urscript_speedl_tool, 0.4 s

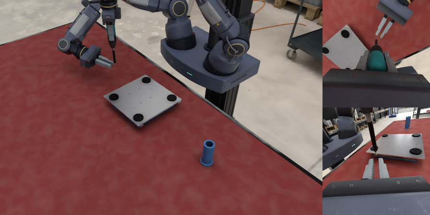R -231 779 1157, 91 21 -36, -38 8 -92, 12. L -203 625 1144, 0 100 0, -4 0 100, 35. Base. Camera 872, 0 67 74, 100 0 0

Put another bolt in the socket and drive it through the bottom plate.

speedl(in_tool([-0.027, -0.029, -0.066, -0.08, -0.39, 0.56]), a=5) # right
rq_move(228) # right
speedl(in_tool([-0.017, -0.014, -0.016, 0.00, 0.00, 0.00]), a=5) # left
rq_move(252) # left
set_base([0.000, 0.000, 0.000])
